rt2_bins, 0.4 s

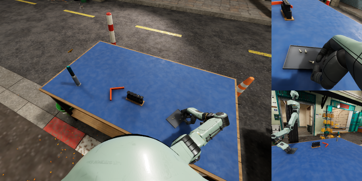R 438 -412 18, -7 37 -93, 98 19 0, 1, tips 22 42 128, 24 71 131, 8 53 89, -13 48 80. Base. Camera 104 -8 874, 61 -6 -79, -10 -100 0

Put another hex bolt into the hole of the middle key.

0 129 130 126 128 128 128 253 128 128 128 128 128 128 128 128 128 128 128 128 128 128 128
